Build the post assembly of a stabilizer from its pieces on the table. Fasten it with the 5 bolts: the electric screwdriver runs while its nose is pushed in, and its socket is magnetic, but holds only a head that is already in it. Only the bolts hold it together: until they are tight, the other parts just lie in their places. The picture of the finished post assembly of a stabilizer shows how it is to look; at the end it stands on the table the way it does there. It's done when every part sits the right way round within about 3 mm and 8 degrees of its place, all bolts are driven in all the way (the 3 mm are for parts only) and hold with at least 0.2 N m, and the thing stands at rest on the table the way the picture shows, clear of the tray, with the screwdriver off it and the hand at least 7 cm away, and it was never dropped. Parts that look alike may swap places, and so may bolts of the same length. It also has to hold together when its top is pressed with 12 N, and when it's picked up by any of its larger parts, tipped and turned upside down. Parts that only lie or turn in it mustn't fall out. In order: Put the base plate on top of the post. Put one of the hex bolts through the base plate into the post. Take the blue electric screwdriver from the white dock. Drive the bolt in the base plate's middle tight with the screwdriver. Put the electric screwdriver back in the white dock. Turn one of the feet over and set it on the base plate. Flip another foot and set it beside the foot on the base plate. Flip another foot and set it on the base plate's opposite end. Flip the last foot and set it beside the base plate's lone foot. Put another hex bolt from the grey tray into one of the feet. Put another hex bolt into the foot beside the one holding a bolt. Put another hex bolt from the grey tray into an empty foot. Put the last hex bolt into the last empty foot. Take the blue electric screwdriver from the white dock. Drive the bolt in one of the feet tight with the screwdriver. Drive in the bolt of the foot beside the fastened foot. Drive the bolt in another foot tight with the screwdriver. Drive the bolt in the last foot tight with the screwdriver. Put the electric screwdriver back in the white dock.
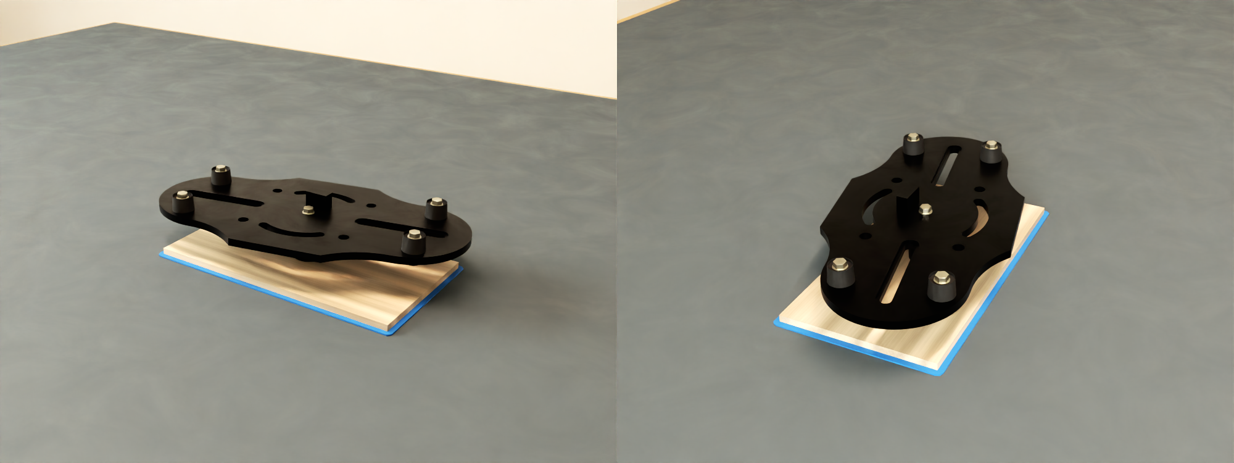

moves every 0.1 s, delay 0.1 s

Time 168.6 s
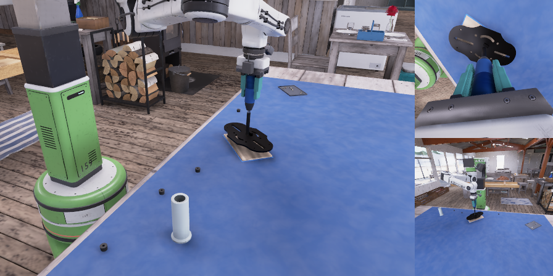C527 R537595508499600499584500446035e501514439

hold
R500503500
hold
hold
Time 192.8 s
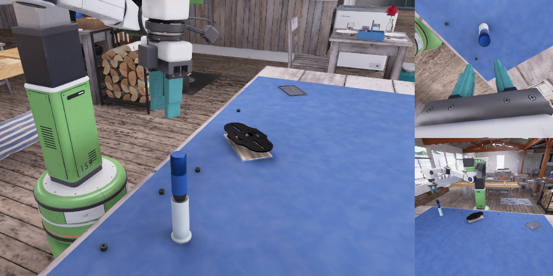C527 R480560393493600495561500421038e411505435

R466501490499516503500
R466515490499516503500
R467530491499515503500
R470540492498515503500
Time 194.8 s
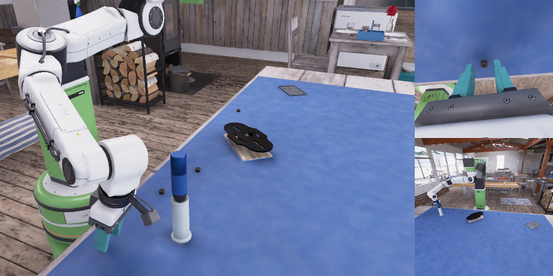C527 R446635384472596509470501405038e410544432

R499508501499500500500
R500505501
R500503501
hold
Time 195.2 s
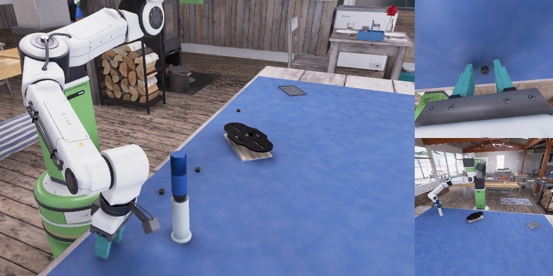C527 R446639384472596509470500405038e411546432

R500500500
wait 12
R499501500
R499501500501501500500
R498501500
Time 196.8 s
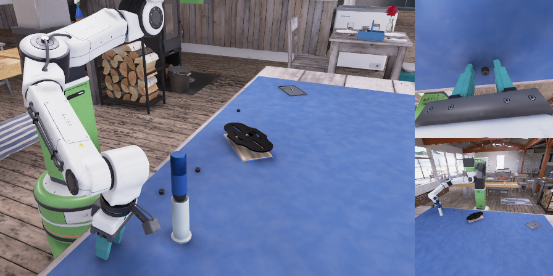C527 R446640384472596509470500405038e411546432

hold
hold
R500500500500500500497
hold
hold
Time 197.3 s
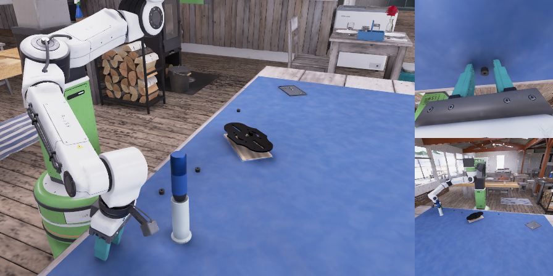C527 R445640384472595510469501405038e411547432

hold
R500499500500500500497
hold
R500500500500500500497
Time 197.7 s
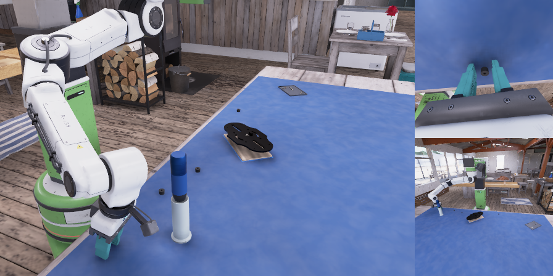C527 R445640384472595510469501405032e411547432

hold
R500500500500500500497
hold
R500499501500500500497
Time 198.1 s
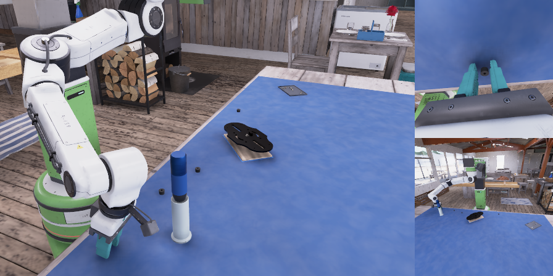C527 R445640384472595510469501405026e411547432

hold
R500500500500500500497
hold
R500500500500500500497
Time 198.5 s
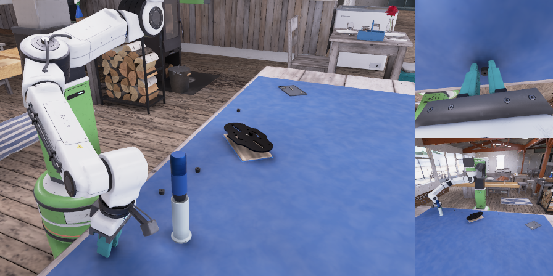C527 R445640384472595510469501405020e411547432

hold
R500499500500500500497
hold
hold
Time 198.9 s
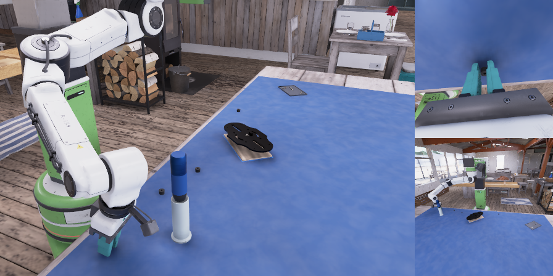C527 R445640384472595510469501405016e411547432

R500500500
R500500500500500500497
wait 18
R500499500499499498500
R500497500498499495500
R499495500497498490500
R499495499496497485500e468505519
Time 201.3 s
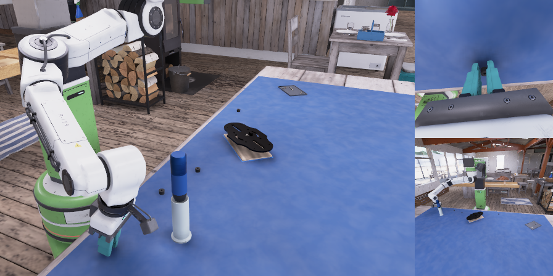C527 R446640384475596509470501405016e409547433

R500496500494496479500
R501497500493495474500
R501496500493494471500
R501497500493494470500
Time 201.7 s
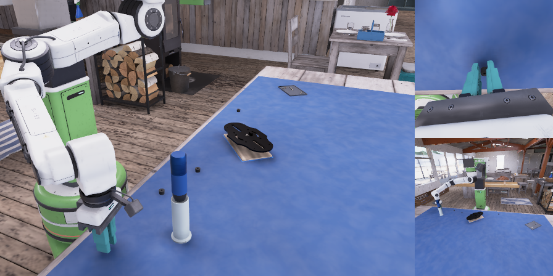C527 R446638384503600500475501403016e394551443

R501497500493494469500
R500497501494494469500
R500498501495494469500
R501498501496494470500
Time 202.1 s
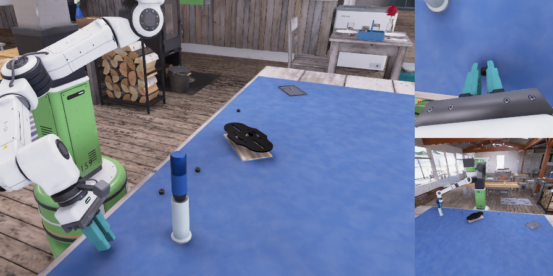C527 R446636384545589493484501401016e383566460

R501499501497494472500
R500499502497495475500
R500501502498496481500
R500502501499498488500
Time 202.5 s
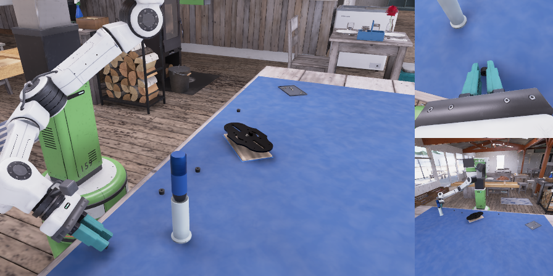C527 R446636384577564494493500400016e387583468

R501503501500499494500
R500503501
R500502500
R500501500
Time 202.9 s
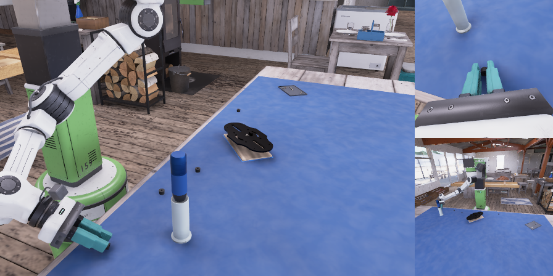C527 R446637385584554496495500400016e390587468

R500501500
R500501500
hold
hold
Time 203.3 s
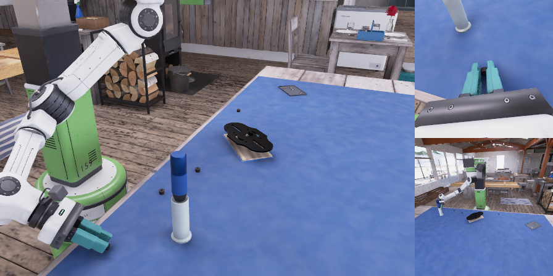C527 R446637385584554496495500400016e391587468

hold
hold
hold
R501501500500500500514
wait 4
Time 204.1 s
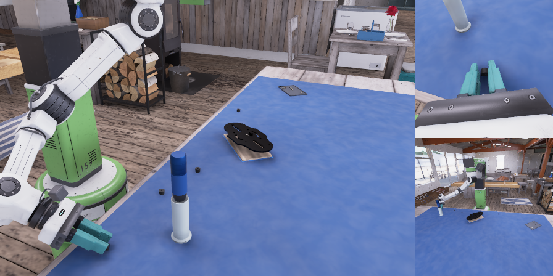C527 R446637385584554496495500400024e391587468

hold
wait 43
R500498500500500502500
R500497500500500505500
R500496500500500511500
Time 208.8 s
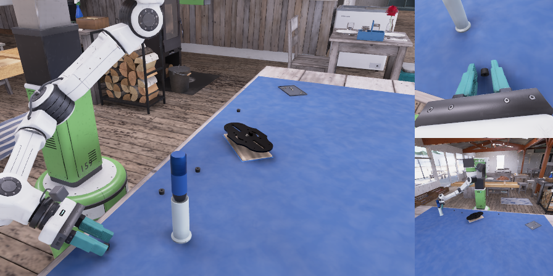C527 R446637385583555496495500400030e390587468

R501496500501500517500
R501496500501500522500
R502497501502500526500
R502498500502499528500
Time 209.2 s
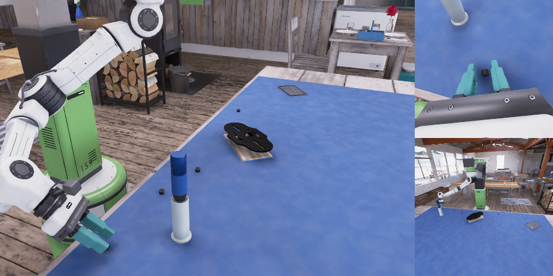C527 R446636385566575497495500400030e384574464

R502499499502499529500
R502500499502500529500
R502500500502500529500
R501502500502500529500
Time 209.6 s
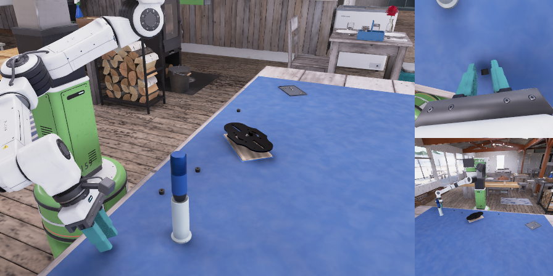C527 R447636385534594499495501400030e386560454

R501503500501500528500e531472466
R500504500501500524500
R500505500501500520500
R499506500501500514500
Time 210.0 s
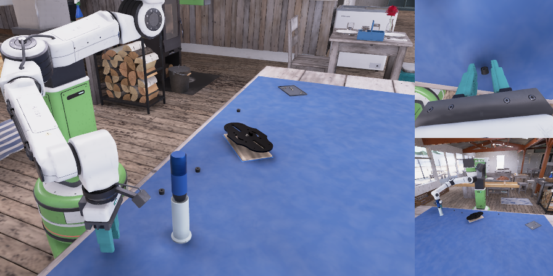C527 R447637384492600501495501400030e400547438

R499505500500500509500
R499504500
R500503500
hold
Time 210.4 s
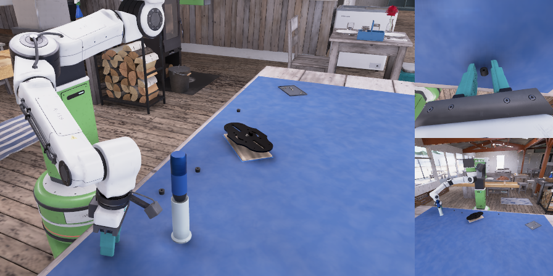C527 R447639384481598501495500400030e404546435

hold
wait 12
R501500500
R501501500501499501500
R501502501
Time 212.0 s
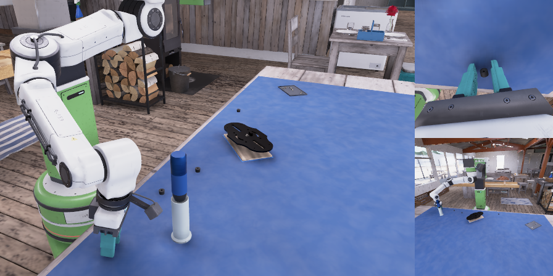C527 R447640384481598501495500400030e405547435

R501502501
hold
hold
R501500500500500500497
hold
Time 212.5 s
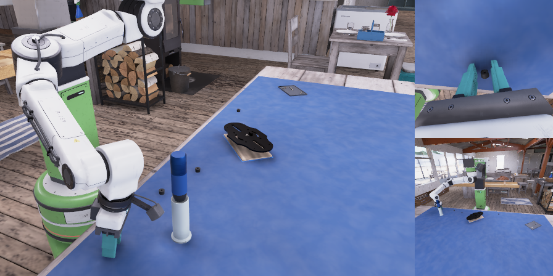C527 R448640385480598502496501400030e405547435

hold
R500500500500500500497
hold
R500500500500500500497
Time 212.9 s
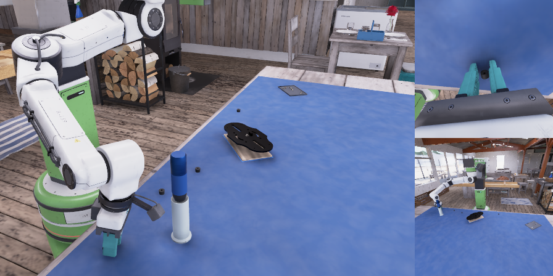C527 R448640385480598502496501400023e405547435

hold
R500500501500500500497
hold
R499500500500500500497
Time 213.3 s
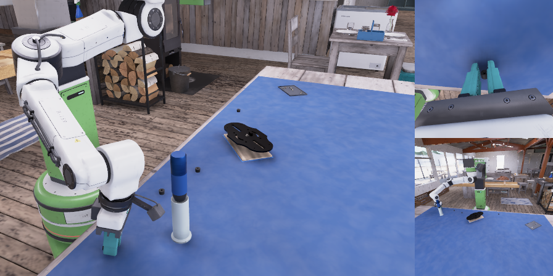C527 R448640385480598502496501400018e405547435

hold
R499500500500500500497
hold
hold
R500500500
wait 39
R500499500
R500494501500501499500
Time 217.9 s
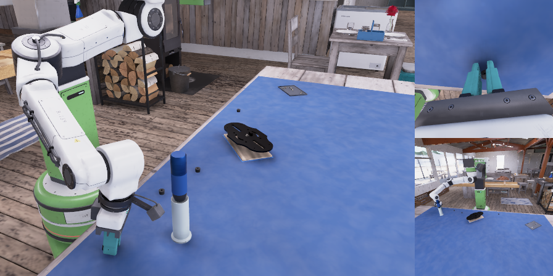C527 R448640385480598502496501400015e405547435

R501488501500503498500
R501480502500505497500
R504473503500507496500
R505464504499510495500
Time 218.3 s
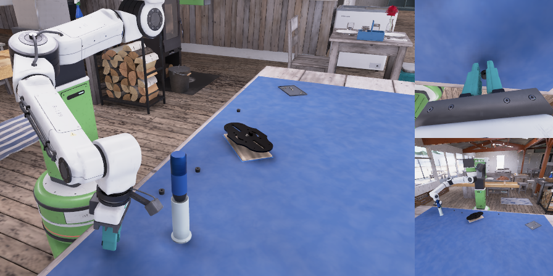C527 R448634385483599503491501400015e402543436

R508458506499512494500
R511452508498514493500
R513449511498516492500
R516448514497517491500
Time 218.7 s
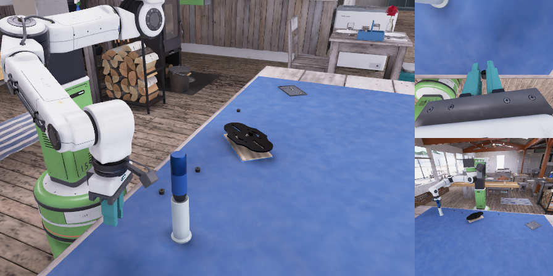C527 R451619387491600502475500403015e398536439

R519450516497517491500e485481512
R522452519496517492500
R523454522496517492500
R526458525496516492500
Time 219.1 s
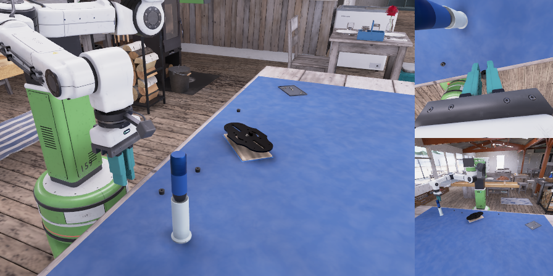C527 R459598394504600497452500412015e391527444

R528462527495516492500
R530465529494517493500
R531467529494517493500
R534471531494517493500
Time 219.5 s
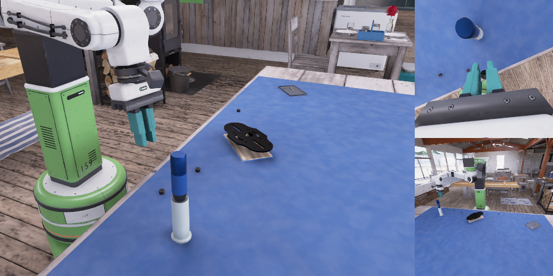C527 R470581405513598487433499426015e388517447

R536474533494517494500
R537477535493517495500
R537480536493517495500e529474488
R537484538492517495500e536486480
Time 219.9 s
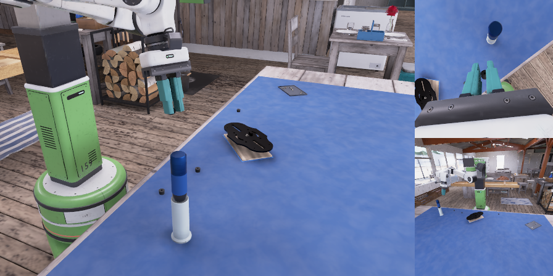C527 R487569420516595472415499447015e398503444

R537488537492517496500e547497472
R538491536492517496500e561498468
R539495536491517497500e575499468
R539500536491517497500
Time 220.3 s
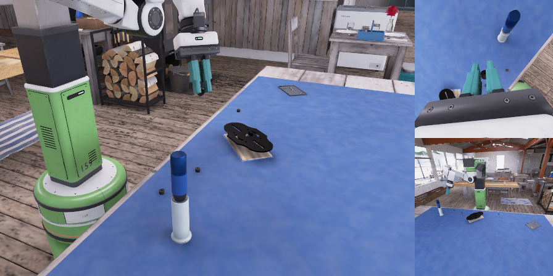C527 R501565434514590459406499467015e414502435

R538504537491517498500
R537506537491517499500
R538510536491517499500
R537513536491517500500
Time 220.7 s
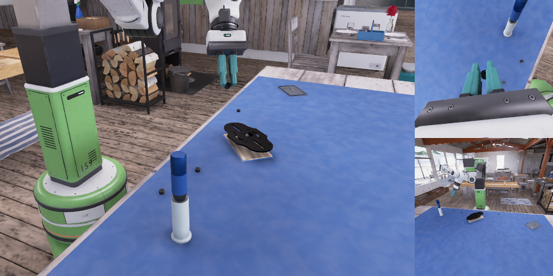C527 R519566451503582443400499493015e464496431

R535517537491517500500e597507526
R533521537491517501500
R531525535491517502500e580516539
R529529533491517502500e570515545
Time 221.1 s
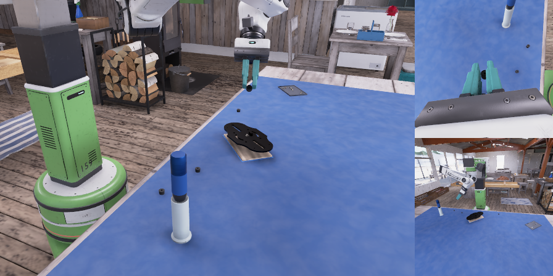C527 R531573464489575435401499515015e493499439

R527530531491516502500e562511550
R525534528492516503500e554517550
R523538525492516503500e547525548
R519542522492517504500e539535542
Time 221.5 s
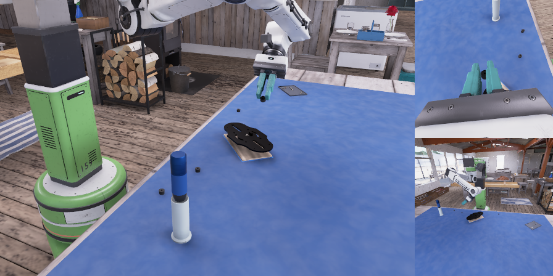C527 R543585477470565430408499539015e520506459

R515543520493516504500e533537540
R512544517494515504500
R510542514494514504500
R506540510495512504500
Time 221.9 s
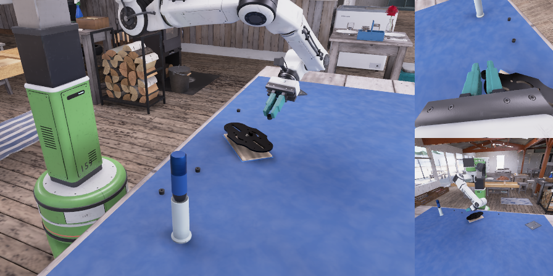C527 R550603485449555433420499560015e535522476

R504535508495510503500
R502529505497508502500
R501522503498506502500
R500515501499504501500
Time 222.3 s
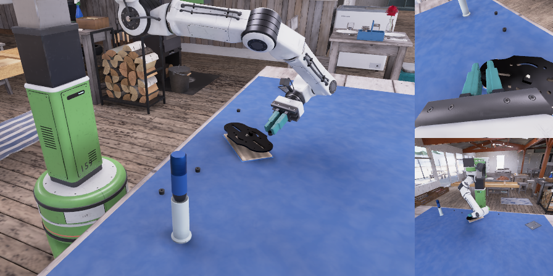C527 R552618489436547439430500572015e539539485

R499510501499502501500
R499506500
R500503501500501500500
hold
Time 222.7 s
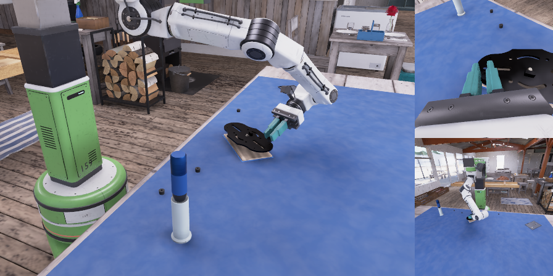C527 R552624489433545441434500575015e539545487

hold
R500500500
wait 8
R499501499
R498503499
